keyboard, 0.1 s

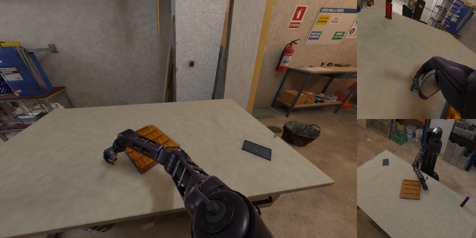R -352 534 403, -14 95 -28, -91 0 42, 0, tips 15 34 89, 16 45 91, 6 37 56, -9 35 49, -18 34 45. Base. Head -54 33. Camera 553, 0 54 84, 100 0 0

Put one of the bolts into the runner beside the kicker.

> r8 w1 i1 l1
